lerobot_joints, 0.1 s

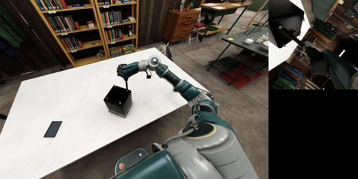R joints 27 53 -21 105 -58 53 30, 558 -126 352, 82 56 -13, -57 82 -11, 0, tips 36 65 102, 20 35 72, 5 34 72, -9 30 68, -20 28 67. Torso joints 760. Base. Head -25 52. Camera 120 -36 714, 55 -26 -79, -43 -90 0
{"j1.pos": 26.5, "j2.pos": 52.7, "j3.pos": -20.8, "j4.pos": 104.9, "j5.pos": -57.8, "j6.pos": 52.8, "j7.pos": 30.3, "grip.pos": 0, "thumb_x.pos": 36.2, "thumb_y.pos": 65.2, "thumb_z.pos": 102.1, "index_x.pos": 19.6, "index_y.pos": 35.3, "index_z.pos": 72.1, "middle_x.pos": 5.4, "middle_y.pos": 34.4, "middle_z.pos": 71.9, "ring_x.pos": -8.8, "ring_y.pos": 29.7, "ring_z.pos": 68.2, "little_x.pos": -19.9, "little_y.pos": 28.4, "little_z.pos": 66.6, "t1.pos": 759.7, "forward.pos": 0.0, "left.pos": 0.0, "turn_left.pos": 0.0, "pan.pos": -25.3, "tilt.pos": 52.1}

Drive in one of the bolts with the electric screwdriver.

{"j1.pos": 26.1, "j2.pos": 52.4, "j3.pos": -20.7, "j4.pos": 104.6, "j5.pos": -57.9, "j6.pos": 52.9, "j7.pos": 29.3, "grip.pos": 0, "thumb_x.pos": 34.2, "thumb_y.pos": 72.2, "thumb_z.pos": 97.9, "index_x.pos": 19.6, "index_y.pos": 41.7, "index_z.pos": 52.0, "middle_x.pos": 4.7, "middle_y.pos": 43.1, "middle_z.pos": 51.2, "ring_x.pos": -10.0, "ring_y.pos": 41.4, "ring_z.pos": 46.6, "little_x.pos": -21.8, "little_y.pos": 38.5, "little_z.pos": 46.6, "t1.pos": 759.4, "forward.pos": -0.1, "left.pos": 0.0, "turn_left.pos": 0.0, "pan.pos": -25.3, "tilt.pos": 52.1}
